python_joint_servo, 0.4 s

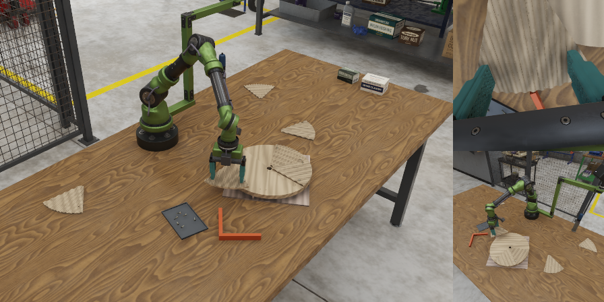R joints -20 38 -43 95 10 69 8, 443 -79 87, -1 1 -100, 85 52 0, 88. Camera 1272 -1065 1079, -53 63 -57, 76 65 2
arm.servo_j([-0.354, 0.668, -0.743, 1.658, 0.177, 1.209, 0.132])
arm.gripper.move(0.088)

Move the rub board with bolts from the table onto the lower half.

arm.servo_j([-0.324, 0.819, -0.644, 1.327, 0.110, 1.373, 0.069])
arm.gripper.move(0.094)
